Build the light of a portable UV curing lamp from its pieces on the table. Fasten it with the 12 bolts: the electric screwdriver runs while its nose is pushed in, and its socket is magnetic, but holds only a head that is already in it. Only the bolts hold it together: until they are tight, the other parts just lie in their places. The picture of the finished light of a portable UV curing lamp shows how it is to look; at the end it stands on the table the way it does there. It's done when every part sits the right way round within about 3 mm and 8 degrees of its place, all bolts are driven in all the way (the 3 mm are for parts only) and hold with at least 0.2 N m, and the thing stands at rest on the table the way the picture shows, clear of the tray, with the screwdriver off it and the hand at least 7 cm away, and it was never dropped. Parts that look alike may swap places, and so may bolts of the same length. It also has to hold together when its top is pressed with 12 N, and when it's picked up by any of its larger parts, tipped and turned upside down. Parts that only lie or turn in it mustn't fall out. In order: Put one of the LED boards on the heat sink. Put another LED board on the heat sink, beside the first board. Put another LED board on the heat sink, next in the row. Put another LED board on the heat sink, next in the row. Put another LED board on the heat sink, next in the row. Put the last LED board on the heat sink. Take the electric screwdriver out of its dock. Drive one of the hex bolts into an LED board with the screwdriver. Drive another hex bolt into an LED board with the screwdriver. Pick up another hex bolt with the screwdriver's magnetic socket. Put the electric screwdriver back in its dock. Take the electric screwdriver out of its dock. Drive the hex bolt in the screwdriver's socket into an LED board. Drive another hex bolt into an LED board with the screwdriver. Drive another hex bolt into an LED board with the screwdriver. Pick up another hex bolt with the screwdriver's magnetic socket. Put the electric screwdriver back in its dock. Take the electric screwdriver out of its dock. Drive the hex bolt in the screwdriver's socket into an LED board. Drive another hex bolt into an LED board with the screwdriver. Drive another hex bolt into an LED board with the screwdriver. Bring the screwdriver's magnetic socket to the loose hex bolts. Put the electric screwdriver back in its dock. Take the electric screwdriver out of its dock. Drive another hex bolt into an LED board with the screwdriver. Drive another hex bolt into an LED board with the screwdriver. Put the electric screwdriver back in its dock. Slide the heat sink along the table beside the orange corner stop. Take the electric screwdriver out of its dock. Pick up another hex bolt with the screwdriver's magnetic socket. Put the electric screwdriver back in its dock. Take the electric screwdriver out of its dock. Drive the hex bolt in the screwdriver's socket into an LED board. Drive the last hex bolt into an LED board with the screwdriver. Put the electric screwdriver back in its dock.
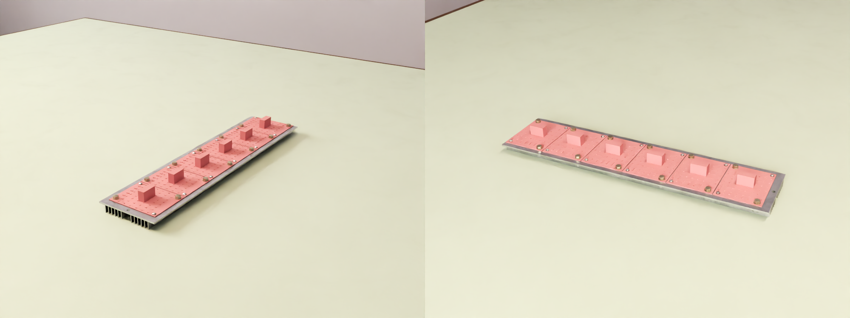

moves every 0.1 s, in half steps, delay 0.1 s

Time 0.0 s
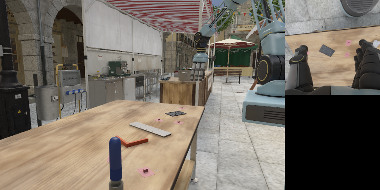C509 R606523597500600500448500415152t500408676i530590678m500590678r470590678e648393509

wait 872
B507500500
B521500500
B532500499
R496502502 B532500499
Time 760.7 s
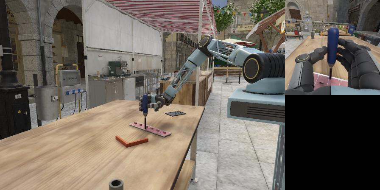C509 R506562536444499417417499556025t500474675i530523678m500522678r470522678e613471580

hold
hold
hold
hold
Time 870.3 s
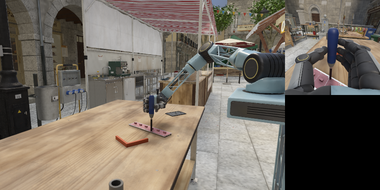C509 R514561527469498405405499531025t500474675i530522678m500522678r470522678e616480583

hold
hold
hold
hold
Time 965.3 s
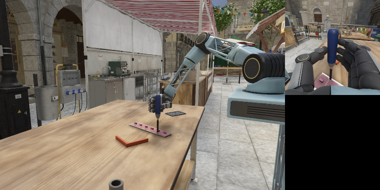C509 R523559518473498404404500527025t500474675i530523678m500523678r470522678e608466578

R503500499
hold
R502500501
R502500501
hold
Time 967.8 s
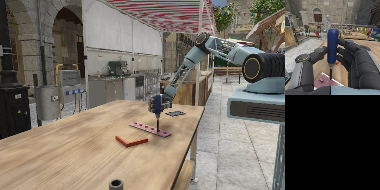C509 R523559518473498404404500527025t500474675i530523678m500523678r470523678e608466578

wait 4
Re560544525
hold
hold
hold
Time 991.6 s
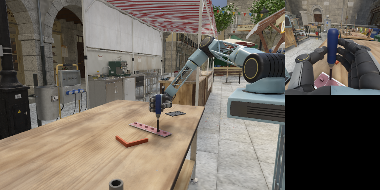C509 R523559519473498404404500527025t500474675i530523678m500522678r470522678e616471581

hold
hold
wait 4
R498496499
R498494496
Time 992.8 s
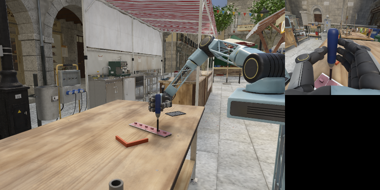C509 R523558518473498404404500527025t500474675i530523678m500522678r470522678e616471581

hold
hold
hold
hold
hold
hold
hold
hold
hold
hold
hold
hold
hold
hold
hold
hold
hold
hold
hold
hold
hold
hold
hold
hold
hold
hold
hold
hold
hold
hold
hold
hold
hold
hold
hold
hold
hold
hold
hold
hold
hold
hold
hold
hold
hold
hold
hold
hold
hold
hold
hold
hold
hold
hold
hold
hold
hold
hold
hold
hold
hold
hold
hold
hold
hold
hold
hold
hold
hold
hold
hold
hold
hold
hold
hold
hold
hold
hold
hold
hold
hold
hold
hold
hold
hold
hold
hold
hold
hold
hold
hold
hold
hold
hold
hold
hold
hold
hold
hold
hold
hold
hold
hold
hold
hold
hold
hold
hold
hold
hold
hold
hold
hold
hold
hold
hold
hold
hold
hold
hold
hold
hold
hold
hold
hold
hold
hold
hold
Rr500487496
hold
hold
hold
hold
hold
hold
hold
hold
hold
hold
hold
hold
hold
hold
hold
hold
hold
hold
hold
hold
hold
hold
hold
hold
hold
hold
hold
hold
hold
hold
hold
hold
hold
hold
hold
hold
hold
hold
hold
hold
hold
hold
hold
hold
hold
hold
hold
hold
hold
hold
hold
hold
hold
hold
hold
hold
hold
hold
hold
hold
hold
hold
hold
hold
hold
hold
hold
hold
hold
Rr500486495
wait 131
Rr500487496
hold
hold
hold
hold
hold
hold
hold
hold
hold
hold
hold
hold
hold
hold
hold
hold
hold
hold
hold
hold
hold
hold
hold
hold
hold
hold
hold
hold
hold
hold
hold
hold
hold
hold
hold
hold
hold
hold
hold
hold
hold
hold
hold
hold
hold
hold
hold
hold
hold
hold
hold
hold
hold
hold
hold
hold
hold
hold
hold
hold
hold
Rr500486495
hold
hold
hold
hold
hold
hold
hold
hold
hold
hold
R500500500
R500502500
R500506500
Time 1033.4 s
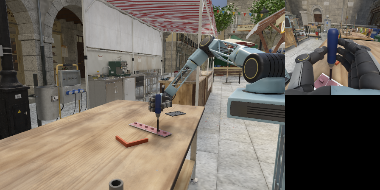C509 R523558518473498404404500527025t500474675i530523678m500522678r470522678e616471581

R500506500
R501506498
R501506498
hold
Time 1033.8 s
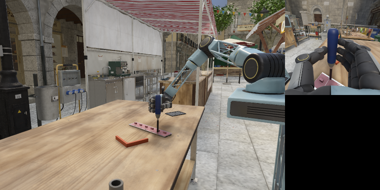C509 R523559518473498404404500527025t500474675i530523678m500522678r470522678e615472581

R502502501
R502502501
hold
R500498500i500486495
hold
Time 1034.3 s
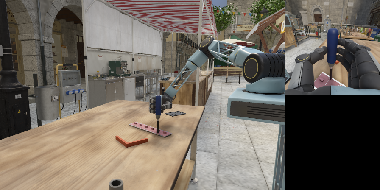C509 R523560518473498404404500527025t500474675i530522678m500522678r470522678e615472581

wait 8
R500500500
R498502499
R498504499
R500506500
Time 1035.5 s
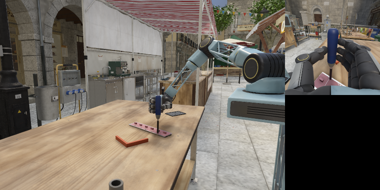C509 R523560518473498404404500527025t500474675i530522678m500522678r470522678e615472581

Rr500487496
R500504500
hold
R500504500
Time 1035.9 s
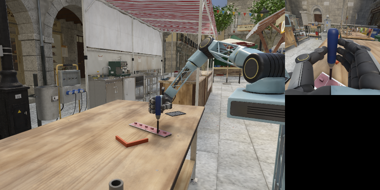C509 R523561518473498404404500527025t500474675i530522678m500522677r470522678e615473581

hold
Rt500525490
hold
R500504500
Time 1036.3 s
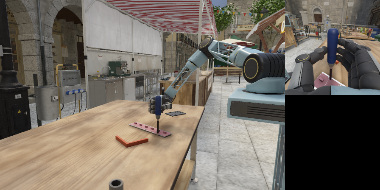C509 R523561518473498404404500527025t500474675i530522678m500522678r470522678e615473581

hold
hold
hold
R500506500
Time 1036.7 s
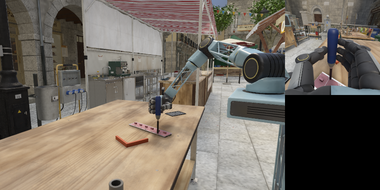C509 R523561518473498404404500527025t500474675i530522678m500522678r470522678e615473581

hold
R501504503
hold
hold
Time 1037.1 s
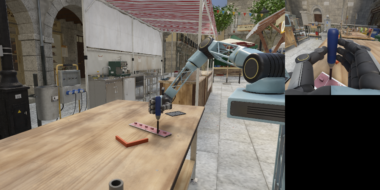C509 R523561518473498404404500527025t500474675i530522678m500522678r470522678e615473581

R500504500
hold
R500504500
hold
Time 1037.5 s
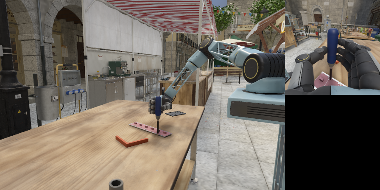C509 R523561518473498404404500527025t500474675i530522678m500522678r470522678e615473581

hold
R500504500
R500506500
hold
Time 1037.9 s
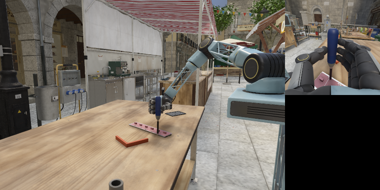C509 R523561518473498404404500527025t500474675i530522678m500522678r470522678e615473581

hold
hold
hold
hold
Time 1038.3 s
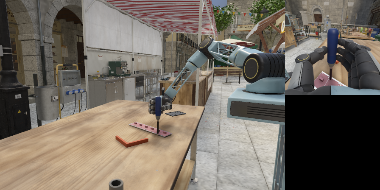C509 R523562518473498404404500527025t500474675i530522678m500522678r470522678e615474581

hold
Rt500524491r500486495
R499504502t500522492i500483494m500484494r500484495
Rt500523491r500486495
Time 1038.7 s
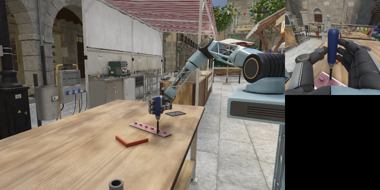C509 R523562518473498404404500527025t500474675i530523678m500523678r470523678e615474581

Ri500485495
R500506500m500486495
hold
hold
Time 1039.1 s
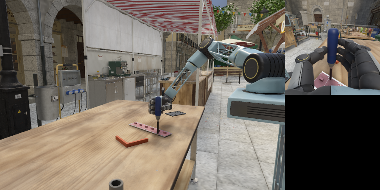C509 R523562518473498404404500527025t500474675i530523678m500523678r470522678e615474581

hold
hold
hold
hold
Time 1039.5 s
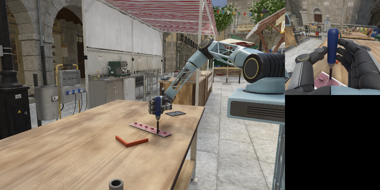C509 R523562518473498404404500527025t500474675i530523678m500523678r470522678e615474581

hold
hold
hold
hold
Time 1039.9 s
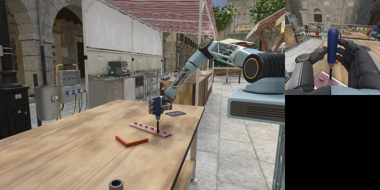C509 R523562518473498404404500527025t500474675i530523678m500523678r470522678e615474581

hold
hold
hold
hold
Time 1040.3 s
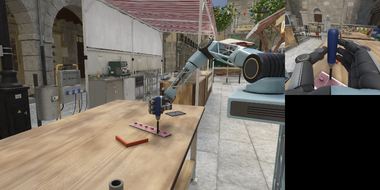C509 R523562518473498404404500527025t500474675i530523678m500523678r470522678e615474581

hold
hold
hold
Re547544516
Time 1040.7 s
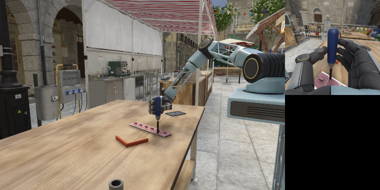C509 R523562518473498404404500527025t500474675i530523678m500523678r470522678e615474581

hold
R502504504
hold
R500506500
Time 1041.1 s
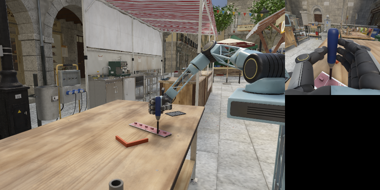C509 R523562518473498404404500527025t500474675i530523678m500523678r470522678e621479583

hold
hold
hold
hold
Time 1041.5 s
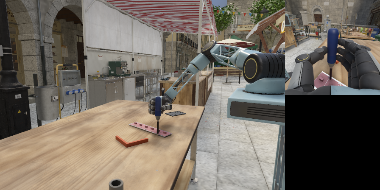C509 R523562518473497404404500527025t500474675i530523678m500523678r470522678e621479583

hold
hold
hold
hold
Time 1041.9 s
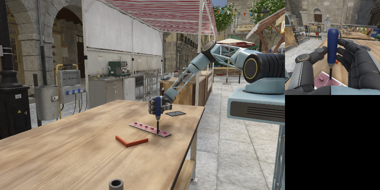C509 R523562518473497404404500527025t500474675i530523678m500523678r470522678e621479583

hold
hold
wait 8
R500502500
R500500500
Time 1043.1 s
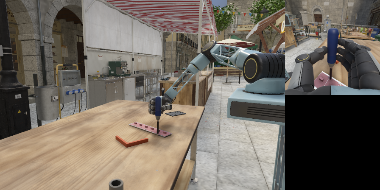C509 R523562518473497404404500527025t500474675i530523678m500523678r470522678e621479583

R506496494505500503500
R513494487509500508500
R523496477516500515500
R531500468523500523500
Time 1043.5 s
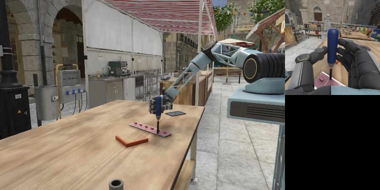C509 R524561516473500404404497527025t500474675i530523678m500523678r470522678e622477583

R534502463526500526500
R534504467526500526500
R528504473522500521500
R520502480516500515500
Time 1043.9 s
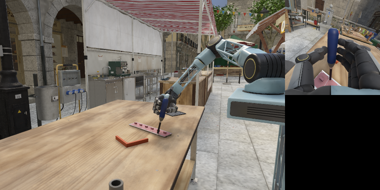C509 R531562509471512405407474525025t500474675i530523678m500522677r470522678e631470582

R512498489509498508500
R505492496
R496480499502500501500
R490470501
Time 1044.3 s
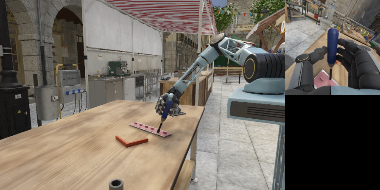C509 R534562507471517406409466522025t500474675i530523678m500522677r470522678e634467581

R490472501502500501500
R492480502
R496490502
R499496502499500502500
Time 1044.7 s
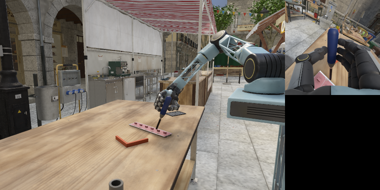C509 R532557507471518406409465522025t500474675i530523678m500522677r470522678e634463580

hold
hold
hold
hold
hold
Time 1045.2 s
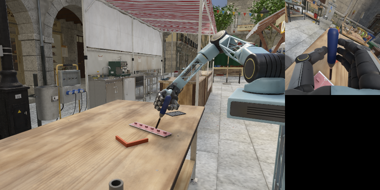C509 R532556507470518406409464522025t500474675i530523678m500522677r470522678e634463580

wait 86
Ri500485494
hold
hold
hold
hold
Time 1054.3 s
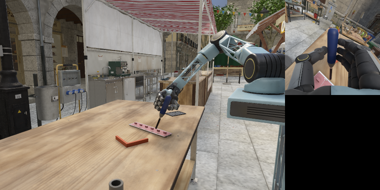C509 R532556507470518406409464522025t500474675i530522678m500522677r470522678e635463580

Ri500486495
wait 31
Rt500525490
hold
hold
hold
hold
hold
hold
hold
hold
hold
hold
hold
hold
hold
hold
hold
hold
hold
hold
Rr500486495
hold
hold
hold
hold
hold
hold
hold
hold
hold
hold
hold
hold
hold
hold
hold
hold
hold
hold
hold
hold
Ri500487496
hold
hold
R499500502
R498498506501502498500
R498494518504504498500
R497488529507508497500
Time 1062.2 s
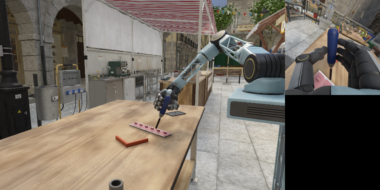C509 R531556508470518406409465523025t500474675i530523678m500522677r470522678e635463580

R495486544512514493500
R493488555515520491500
R489494553519524489500
R488500547522526485500
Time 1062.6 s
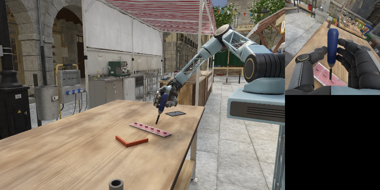C509 R530554518460529413410467530025t500474675i530523678m500522677r470522678e638454576

R486504543523528484500
R483508544523528484500
R480512549522528481500
R479512553521528478500
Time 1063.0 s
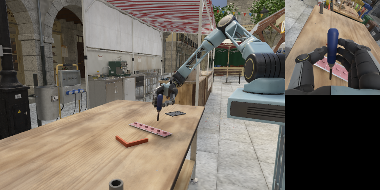C509 R526556528449547428414472543025t500474675i530523678m500522677r470522678e640441569

R479514558521528478500
R478516559523528479500
R476522566521530478500
R473524571520532477500
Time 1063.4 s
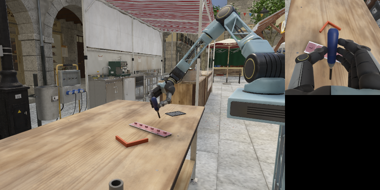C509 R521561541445566448420478556025t500474675i530523678m500522677r470522678e634429562

R473520578515536477500
R474516583512540479500
R477510590507546483500
R480508597504552486500
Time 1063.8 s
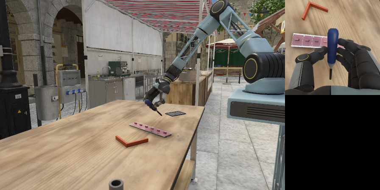C509 R515565559445578470436484575025t500474675i530523678m500522677r470522678e623422555

R486504605502554489500
R492504610499554490500
R499502612498554489500
R503502608498554489500
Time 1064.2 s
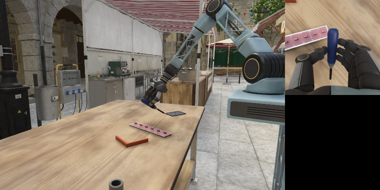C509 R513567582445583491468489594025t500474675i530523678m500522677r470522678e615420552

R507502605498552489500
R516504606497550491500
R521506610496550492500
R526510610496550492500
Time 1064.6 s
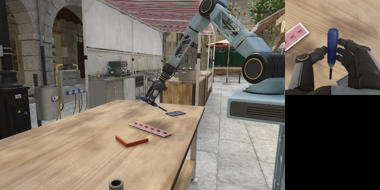C509 R515568605450586508504494600025t500474675i530523678m500522677r470522678e604420548

R527512611496548492500
R528514610496546492500
R537518601494542494500
R540524588496538495500
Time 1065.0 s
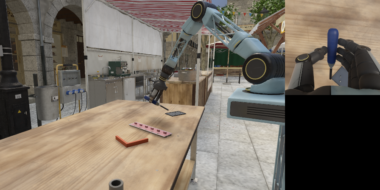C509 R521571629459589519538498592025t500474675i530523678m500522677r470522678e591425547

R538532573496532495500
R533538560497524498500m500487496
R525536543498514499500
R520528528501508498500
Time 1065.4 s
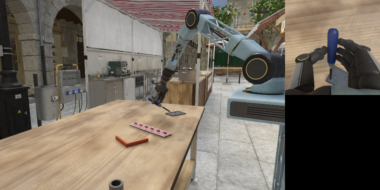C509 R529578644465591523556500583025t500474675i530523678m500522677r470522678e585433551

R511514512501506498500
R505506503
hold
hold
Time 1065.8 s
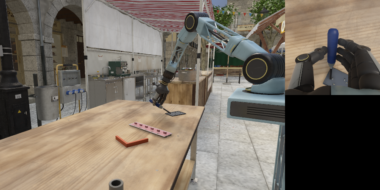C509 R531581647467591525559500581025t500474675i530523678m500522677r470522678e584437553

hold
hold
R500498500
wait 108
R499498497500498500500
R495496489500492500500
R489496481500484500500
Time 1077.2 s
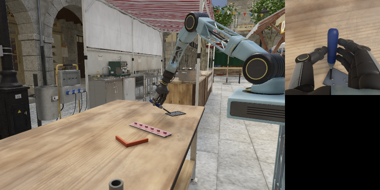C509 R530581647466591525558500581025t500474675i530523678m500522677r470522678e584437554

R484496470498474499500
R479496460498466499500e508494503
R480496458498462499500
R484496458498464499500
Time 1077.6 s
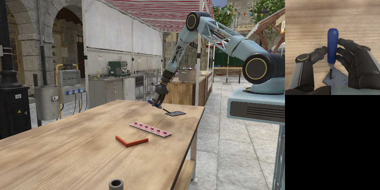C509 R527581641463591518543500590025t500474675i530523678m500523677r470522678e586436554

R500504471500478500500
R510510485500492500500
R516510498
R513506506
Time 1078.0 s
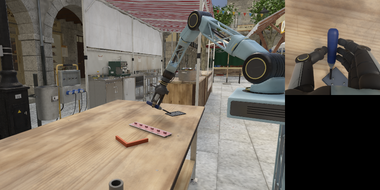C509 R526582634461591512527499596025t500474675i530523678m500522677r470522678e589435555

R510502511
R506498513
R504498512
R503498509
